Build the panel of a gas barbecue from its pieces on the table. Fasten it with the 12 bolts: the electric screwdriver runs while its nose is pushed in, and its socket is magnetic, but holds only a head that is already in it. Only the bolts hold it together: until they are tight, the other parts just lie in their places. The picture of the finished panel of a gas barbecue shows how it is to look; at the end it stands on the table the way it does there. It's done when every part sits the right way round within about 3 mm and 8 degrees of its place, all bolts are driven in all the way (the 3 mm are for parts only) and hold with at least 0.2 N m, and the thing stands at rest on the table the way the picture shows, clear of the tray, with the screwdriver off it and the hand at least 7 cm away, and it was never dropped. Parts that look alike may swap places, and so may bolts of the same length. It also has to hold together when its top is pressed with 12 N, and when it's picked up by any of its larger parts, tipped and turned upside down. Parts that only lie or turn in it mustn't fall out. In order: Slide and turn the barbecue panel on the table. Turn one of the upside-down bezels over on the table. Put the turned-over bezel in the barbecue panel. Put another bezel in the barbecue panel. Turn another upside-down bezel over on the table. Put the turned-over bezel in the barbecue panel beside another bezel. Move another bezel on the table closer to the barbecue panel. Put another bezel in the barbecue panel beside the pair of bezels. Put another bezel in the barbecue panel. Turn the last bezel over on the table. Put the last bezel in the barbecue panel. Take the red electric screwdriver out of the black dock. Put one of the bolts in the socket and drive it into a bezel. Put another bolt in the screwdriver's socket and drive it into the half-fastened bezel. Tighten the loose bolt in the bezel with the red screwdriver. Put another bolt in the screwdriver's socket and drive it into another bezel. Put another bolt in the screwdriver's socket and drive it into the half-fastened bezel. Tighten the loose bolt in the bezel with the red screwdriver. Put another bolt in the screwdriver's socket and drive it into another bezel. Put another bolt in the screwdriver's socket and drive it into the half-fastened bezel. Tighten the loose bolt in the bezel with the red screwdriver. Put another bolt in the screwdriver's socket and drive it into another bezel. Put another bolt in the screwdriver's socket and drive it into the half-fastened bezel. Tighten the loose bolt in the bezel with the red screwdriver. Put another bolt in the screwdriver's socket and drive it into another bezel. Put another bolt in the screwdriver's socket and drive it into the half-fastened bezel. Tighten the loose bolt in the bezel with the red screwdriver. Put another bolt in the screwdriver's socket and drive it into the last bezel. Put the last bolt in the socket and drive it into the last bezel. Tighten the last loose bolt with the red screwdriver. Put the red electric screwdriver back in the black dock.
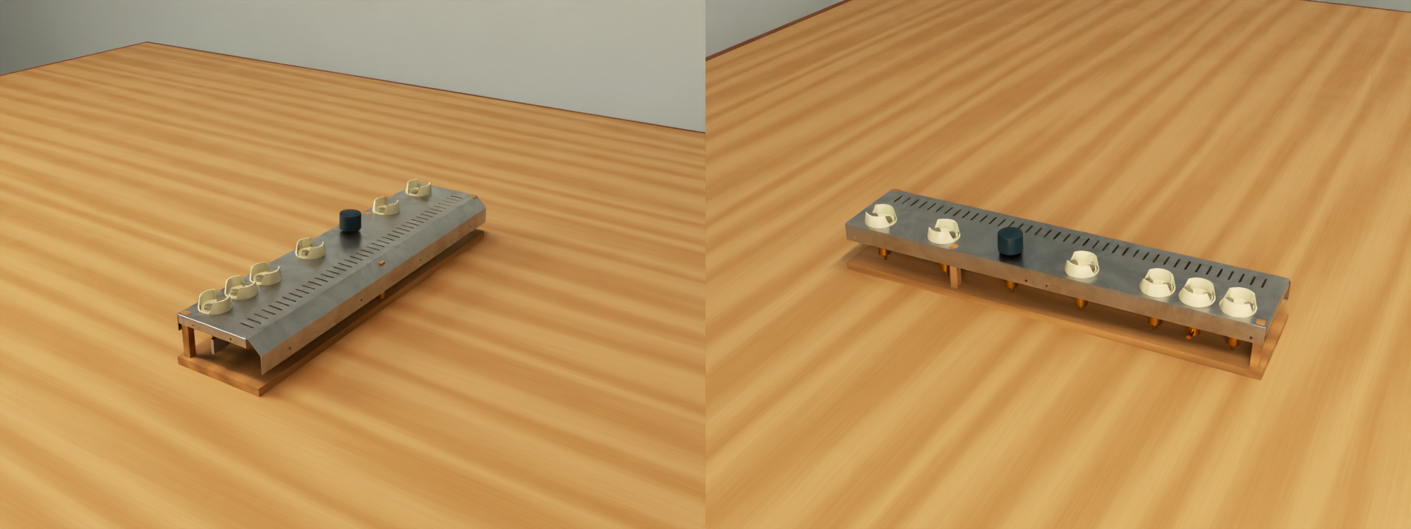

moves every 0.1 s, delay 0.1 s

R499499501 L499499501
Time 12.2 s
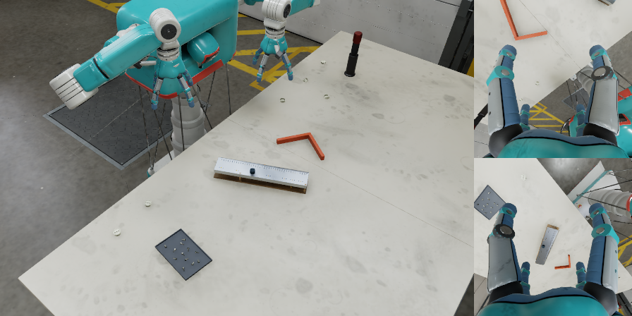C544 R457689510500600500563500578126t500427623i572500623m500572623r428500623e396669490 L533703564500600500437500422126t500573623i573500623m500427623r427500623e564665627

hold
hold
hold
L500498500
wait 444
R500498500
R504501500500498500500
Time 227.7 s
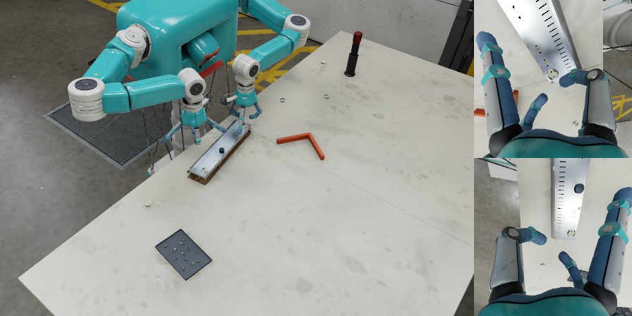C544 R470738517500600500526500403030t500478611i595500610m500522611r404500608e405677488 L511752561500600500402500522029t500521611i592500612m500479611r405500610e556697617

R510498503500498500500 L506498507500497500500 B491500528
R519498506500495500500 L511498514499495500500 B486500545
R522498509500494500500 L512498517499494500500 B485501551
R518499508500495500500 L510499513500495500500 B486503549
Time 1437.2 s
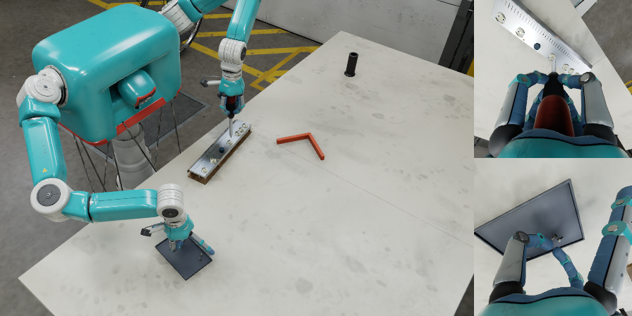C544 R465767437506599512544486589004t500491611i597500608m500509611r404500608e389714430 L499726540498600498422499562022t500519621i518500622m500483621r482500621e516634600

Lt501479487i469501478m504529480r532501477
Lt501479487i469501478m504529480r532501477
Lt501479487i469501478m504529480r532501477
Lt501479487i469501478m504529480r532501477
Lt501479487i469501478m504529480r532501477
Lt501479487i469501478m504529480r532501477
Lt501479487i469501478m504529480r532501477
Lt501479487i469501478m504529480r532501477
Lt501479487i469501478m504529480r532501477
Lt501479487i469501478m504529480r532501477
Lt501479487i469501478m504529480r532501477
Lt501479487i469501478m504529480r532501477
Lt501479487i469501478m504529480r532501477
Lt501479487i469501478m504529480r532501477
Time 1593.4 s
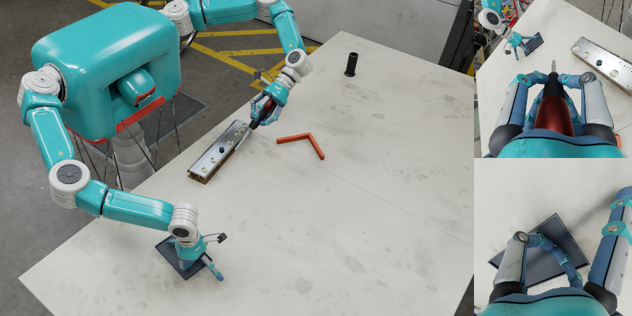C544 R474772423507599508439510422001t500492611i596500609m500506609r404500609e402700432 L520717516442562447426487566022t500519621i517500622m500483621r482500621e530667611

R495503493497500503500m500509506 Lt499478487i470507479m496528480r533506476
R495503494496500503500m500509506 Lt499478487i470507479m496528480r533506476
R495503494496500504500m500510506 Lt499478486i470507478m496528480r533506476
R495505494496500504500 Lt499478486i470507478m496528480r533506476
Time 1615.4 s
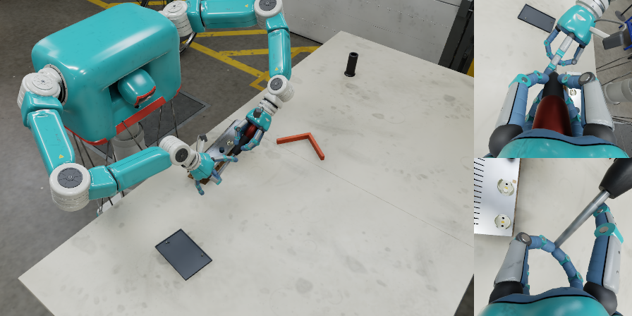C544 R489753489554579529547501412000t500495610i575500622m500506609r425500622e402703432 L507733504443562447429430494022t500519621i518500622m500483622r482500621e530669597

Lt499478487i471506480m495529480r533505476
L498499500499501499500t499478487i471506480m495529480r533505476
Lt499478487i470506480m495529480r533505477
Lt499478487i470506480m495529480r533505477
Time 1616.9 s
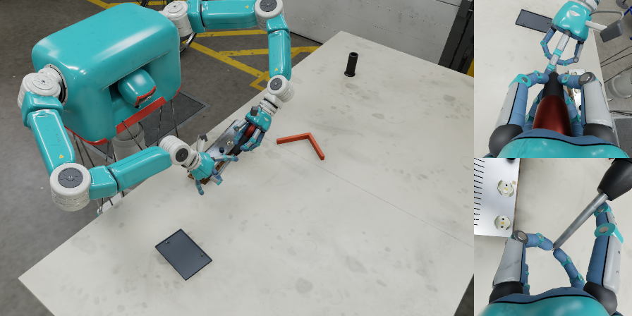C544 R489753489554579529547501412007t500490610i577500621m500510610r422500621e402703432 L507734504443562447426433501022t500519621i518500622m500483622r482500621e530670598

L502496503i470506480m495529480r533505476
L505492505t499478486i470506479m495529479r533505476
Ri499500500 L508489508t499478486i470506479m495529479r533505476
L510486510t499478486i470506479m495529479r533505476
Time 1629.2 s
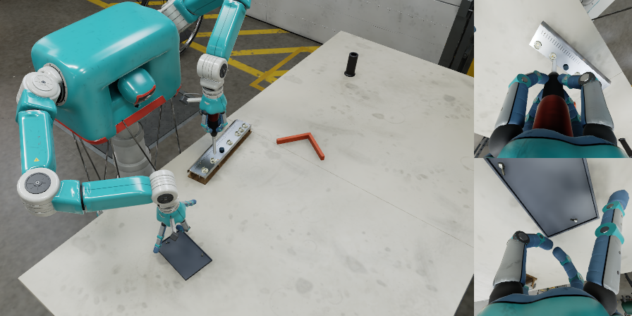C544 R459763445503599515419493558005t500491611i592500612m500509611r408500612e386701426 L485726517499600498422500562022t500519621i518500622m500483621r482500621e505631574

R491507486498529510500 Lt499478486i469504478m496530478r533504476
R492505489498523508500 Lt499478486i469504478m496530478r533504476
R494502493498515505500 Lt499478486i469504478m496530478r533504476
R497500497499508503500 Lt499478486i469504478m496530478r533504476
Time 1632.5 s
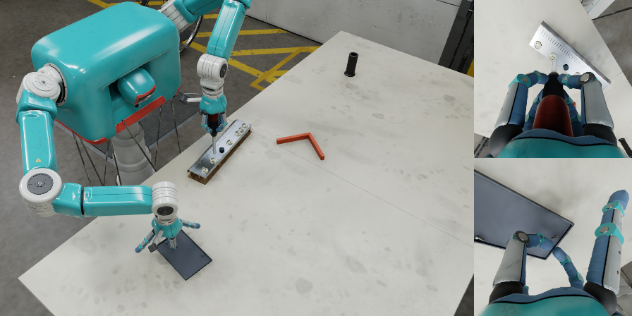C544 R454767439493599513454486588005t500491611i592500612m500509611r408500612e387701426 L485726517499600498422500562022t500519621i518500622m500483621r482500621e505631574

Lt499478486i469504478m496530478r533504477
Lt499478486i469504478m496530478r533504477
Lt499478486i469504478m496530478r533504477
Lt499478486i469504478m496530478r533504477
Li469504478m496530479r533504477
Li469504478m496530479r533504477
Lt499478486i469504478m496530478r533504477
Lt499478486i469504478m496530478r533504477
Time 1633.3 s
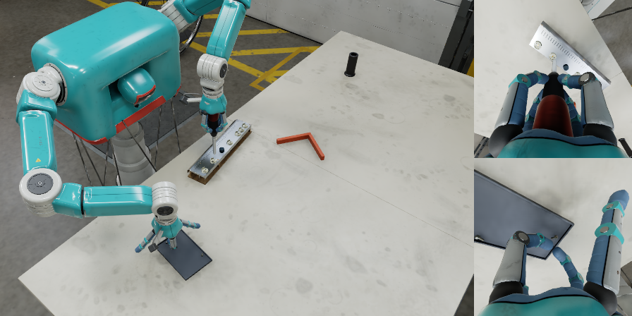C544 R454767439493599513454486588005t500491611i592500612m500509611r408500612e387701426 L485726517499600498422500562022t500519621i518500622m500483621r482500621e505631574

Lt499478486i469504478m496530478r533504477
Li469504478m496530479r533504477
Li469504478m496530479r533504477
Lt499478486i469504478m496530478r533504477
Lt499478486i469504478m496530478r533504477
Lt499478486i469504478m496530478r533504477
Li469504478m496530479r533504477
Li469504478m496530479r533504477
Lt499478486i469504478m496530478r533504477
Lt499478486i469504478m496530478r533504477
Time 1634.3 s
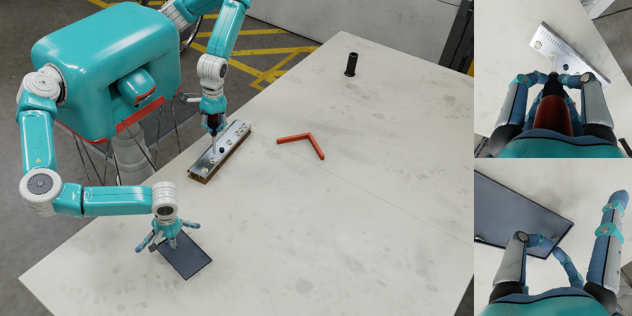C544 R454767439493599513454486588005t500491611i592500612m500509611r408500612e387701426 L485726517499600498422500562022t500519621i518500622m500483622r482500621e505631574

Lt499478486i469504478m496530478r533504477
Li469504478m496530479r533504477
Li469504478m496530479r533504477
Lt499478487i469504478m496530478r533504477
Lt499478487i469504478m496530478r533504477
Lt499478486i469504478m496530478r533504477
Lt499478486i469504478m496530478r533504477
Lt499478486i469504478m496530478r533504477
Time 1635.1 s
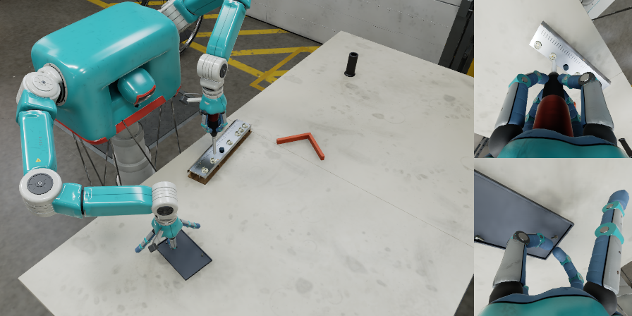C544 R454767439493599513454486588005t500491611i592500612m500509611r408500612e387701426 L485726517499600498422500562022t500519621i518500622m500483621r482500621e505631574

Lt499478486i469504477m496530478r533504477
Lt499478486i469504477m496530478r533504477
Lt499478486i469504477m496530478r533504477
Lt499478486i469504478m496530478r533504477
Lt499478486i469504478m496530478r533504477
Lt499478486i469504477m496530478r533504477
Lt499478486i469504477m496530478r533504477
Lt499478486i469504477m496530478r533504477
Lt499478486i469504477m496530478r533504477
Lt499478486i469504477m496530478r533504477
Lt499478486i469504477m496530478r533504477
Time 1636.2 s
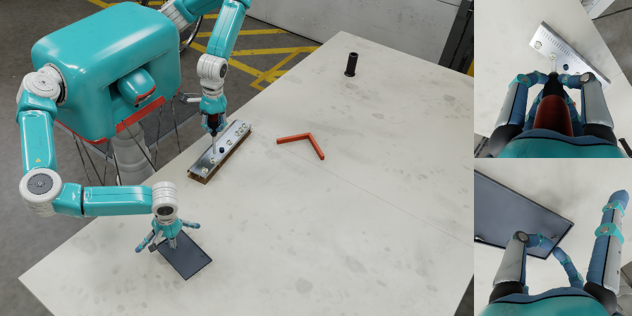C544 R454767439493599513454486588005t500491611i592500612m500509611r408500612e387701426 L485726517499600498422500562022t500519621i518500622m500483621r482500621e505631574

L499498500t499478486i469504477m496530478r533504477
L499500500t499478486i469504477m496530478r533504477
L498502501t499478486i469504477m496530478r533504477
L498503501t499478486i469504477m496530478r533504477
L498503501t499478486i469504477m496530478r533504477
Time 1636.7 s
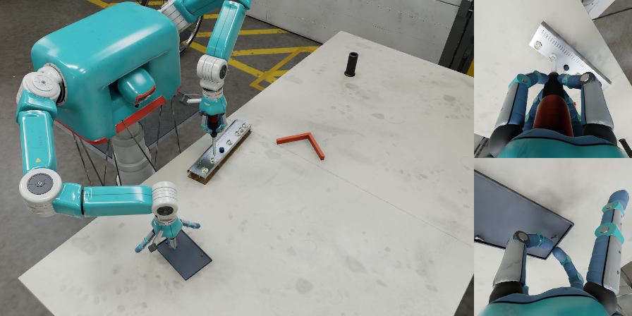C544 R454767439493599513454486588005t500491611i592500612m500509611r408500612e387701426 L485727517499600498422500562022t500519621i518500622m500483621r482500621e505631574

L498503500499500500500t499478486i469504477m496530478r533504477
L498503501t499478486i469504477m496530478r533504477
L499503501t499478486i469504477m496530478r533504477
L499502501t499478486i469504477m496530478r533504477
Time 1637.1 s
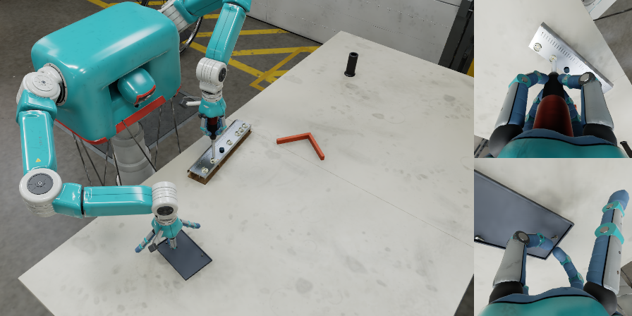C544 R454767439493599513454486588005t500491611i592500612m500509611r408500612e387701426 L485729517499600497422501562022t500519621i518500622m500483621r482500621e506632572

Lt499478486i469504477m496530478r533504477
Lt499478486i469504477m496530478r533504477
Lt499478486i469504477m496530478r533504477
Lt499478486i469504477m496530478r533504477
Lt499478486i469504477m496530478r533504477
Lt499478486i469504477m496530478r533504477
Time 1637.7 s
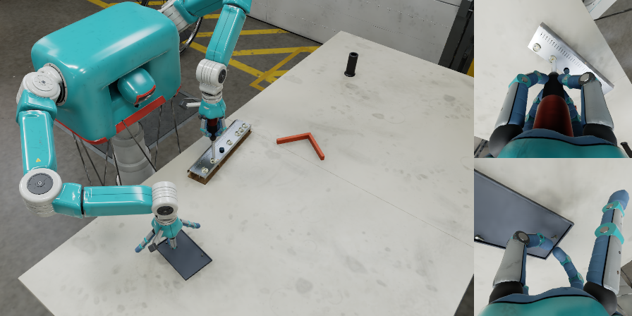C544 R454767439493599513454486588005t500491611i592500612m500509611r408500612e387701426 L485730517499600497422501562022t500519621i518500622m500483621r482500621e506632572

Lt499478486i469504477m496530478r533504477
Lt499478486i469504477m496530478r533504477
Lt499478486i469504477m496530478r533504477
Lt499478486i469504477m496530478r533504477
Lt499478486i469504477m496530478r533504477
Lt499478486i469504477m496530478r533504477
Lt499478486i469504477m496530478r533504477
Lt499478486i469504477m496530478r533504477
Lt499478486i469504477m496530478r533504477
Lt499478486i469504477m496530478r533504477
Lt499478486i469504477m496530478r533504477
Lt499478486i469504477m496530478r533504477
Lt499478486i469504477m496530478r533504477
Lt499478486i469504477m496530478r533504477
Lt499478486i469504477m496530478r533504477
Lt499478486i469504477m496530478r533504477
Lt499478486i469504477m496530478r533504477
Lt499478486i469504477m496530478r533504477
Lt499478486i469504477m496530478r533504477
Lt499478486i469504477m496530478r533504477
Lt499478486i469504477m496530478r533504477
Lt499478486i469504477m496530478r533504477
Lt499478486i469504477m496530478r533504477
Lt499478486i469504477m496530478r533504477
Lt499478486i469504477m496530478r533504477
Lt499478486i469504477m496530478r533504477
Lt499478486i469504477m496530478r533504477
Lt499478486i469504477m496530478r533504477
Lt499478486i469504477m496530478r533504477
Lt499478486i469504477m496530478r533504477
Lt499478486i469504477m496530478r533504477
Li469504477m496530478r533504477
Li469504477m496530478r533504477
Li469504477m496530478r533504477
Li469504477m496530478r533504477
Li469504477m496530478r533504477
Li469504477m496530478r533504477
Li469504477m496530478r533504477
Li469504477m496530478r533504477
Li469504477m496530478r533504477
Li469504477m496530478r533504477
Li469504477m496530478r533504477
Li469504477m496530478r532504477
Li469504477m496530478r532504477
Li469504477m496530478r533503477
Li469504477m496530478r533503477
Li469504477m496530478r532503477
Li469504477m496530478r532503477
L500498500i469504477m496530478r532503477
L501500501i469504477m496530478r532503477
L501501501i469504477m496530478r532503477
L500501501i469504477m496530478r532503477
Li469504477m496530478r532503477
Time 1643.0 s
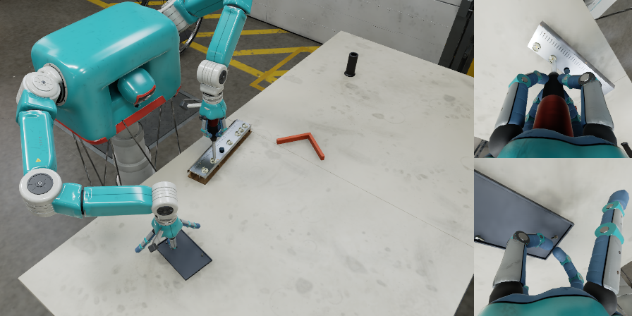C544 R454767439493599513454486588005t500491611i592500612m500509611r408500612e387701426 L485731517499600497422501562022t500519621i518500622m500483621r482500621e506633572

L499500501i469504477m496530478r532503477
L499500501i469503477m496530478r532503477e498499498
L499500501i469503477m496530478r532503477
L499500500i469503477m496530478r532503477
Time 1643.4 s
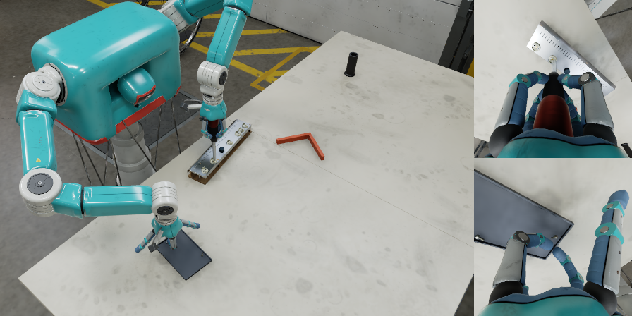C544 R454767439493599513454486588005t500491611i592500612m500509611r408500612e387701426 L485732517499600497422501562022t500519621i518500622m500483621r482500621e506633571

Li469503477m496530478r532503477
Li469503477m496530478r532503477
Li469503477m496530478r532503477
Li469503477m496530478r532503477
Li469503477m496530478r532503477
Li469503477m496530478r532503477
Li469503477m496530478r532503477
Li469503477m496530478r532503477
Li469503477m496530478r532503477
Li469503477m496530478r532503477
Li469503477m496530478r532503477
Li469503477m496530478r532503477
Li469503477m496530478r532503477
Li469503477m496530478r532503477
Li469503477m496530478r532503477
Li469503477m496530478r532503477
Li469503477m496530478r532503477
Li469503477m496530478r532503477
Li469503477m496530478r532503477
Li469503477m496530478r532503477
Li469503477m496530478r532503477
Li469503477m496530478r532503477
Li469503477m496530478r532503477
Li469503477m496530478r532503477
Li469503477m496530478r532503477
Li469503477m496530478r532503477
Lt499478487i469503478m496530478r532503478
Lt499478487i469503478m496530478r532503478
Li469503477m496530478r532503477
Lt499478486i469503477m496530478r532503477
Lt499478486i469503477m496530478r532503477
Lt499478487i469503478m496530478r532503478
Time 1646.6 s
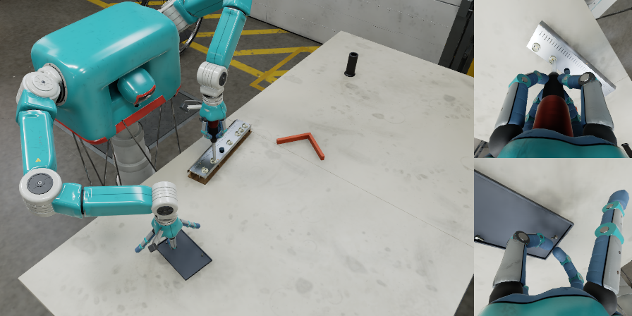C544 R454767439493599513454486588005t500491611i592500612m500509611r408500612e387701426 L485732517499600497422501562022t500519621i518500622m500483621r482500621e506633571

Lt499478487i469503478m496530478r532503478
Lt499478486i469503477m496530478r532503477
Lt499478486i469503477m496530478r532503477
Lt499478486i469503477m496530478r532503477
Lt499478487i469503478m496530478r532503478
Lt499478487i469503478m496530478r532503478
Lt499478487i469503478m496530478r532503478
Lt499478486i469503477m496530478r532503477
Lt499478486i469503477m496530478r532503477
Lt499478487i469503478m496530478r532503478
Lt499478487i469503478m496530478r532503478
Lt499478487i469503478m496530478r532503478
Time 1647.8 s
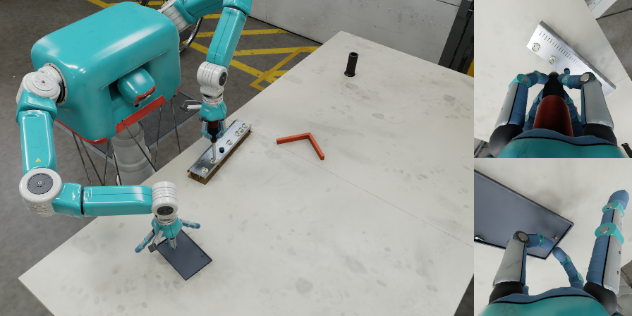C544 R454767439493599513454486588005t500491611i592500612m500509611r408500612e387701426 L485732517499600497422501562022t500519621i518500622m500483621r482500621e506633571

Lt499478486i469503477m496530478r532503477
Lt499478486i469503477m496530478r532503477
L499500501t499478487i469503478m496530478r532503478
L500501501t499478487i469503478m496530478r532503478
L500502500t499478487i469503478m496530478r532503478
L500503500t499478486i469503477m496530478r532503477
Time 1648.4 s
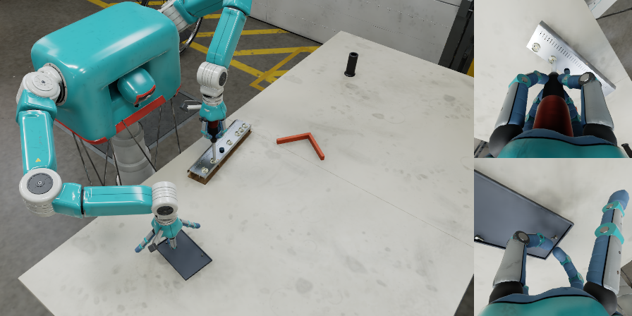C544 R454767439493599513454486588005t500491611i592500612m500509611r408500612e387701426 L485733517499600497422501562022t500519621i518500622m500483621r482500621e506633571

L500503500t499479487i469503478m496530478r532503478
Lt499479487i469503478m496530478r532503478
L499502501t499479487i469503478m496530478r532503478
Lt499479487i469503478m496530479r532503478
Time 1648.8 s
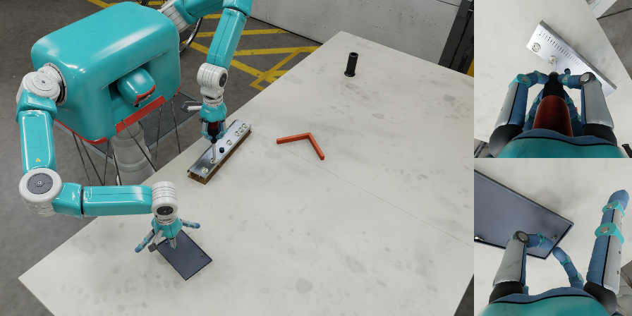C544 R454767439493599513454486588005t500491611i592500612m500509611r408500612e387701426 L485733517499600497422501562022t500519621i518500622m500483621r482500621e506634570

Li469503478m496530479r532503478
L500502501t499478487i469503478m496530479r532503478
Lt499478486i469503477m496530478r532503477
Lt499479487i469503478m496530479r532503478
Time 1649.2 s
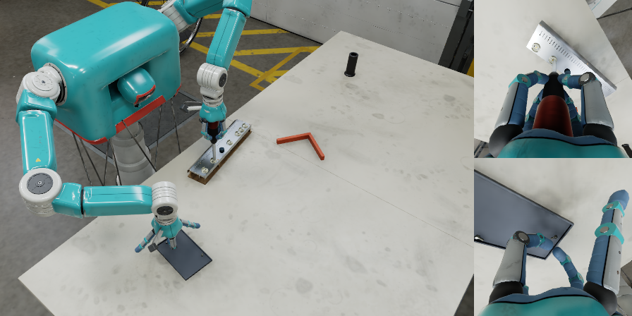C544 R454767439493599513454486588005t500491611i592500612m500509611r408500612e387701426 L485733517499600497422501562022t500519621i518500622m500483621r482500621e506634570

L500502501t499479487i469503478m496530478r532503478
Lt499479487i469503478m496530479r532503478
Li469503478m496530479r532503478
Lt499478486i469503477m496530478r532503477
